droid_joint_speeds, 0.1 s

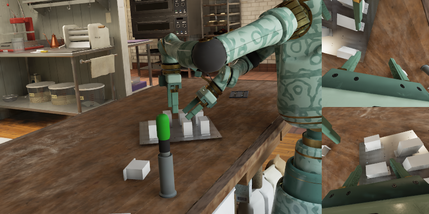R joints 64 -5 -95 88 30 -79 -85, 455 196 90, 64 44 -63, 56 -83 0, 81. L joints 69 65 -65 113 113 -112 121, 440 332 153, 2 2 -100, -62 78 0, 81. Torso joints 305. Base. Camera -182 1422 476, 51 -82 -25, -86 -51 -7

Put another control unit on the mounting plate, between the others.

[0.04, 0.17, 0.08, 0.25, 0.15, -0.16, 0.00, 0.27, -0.13, 0.10, 0.06, -0.05, -0.15, 0.14, -0.26, 0.27, 0.000, 0.000, 0.000, 0.00]
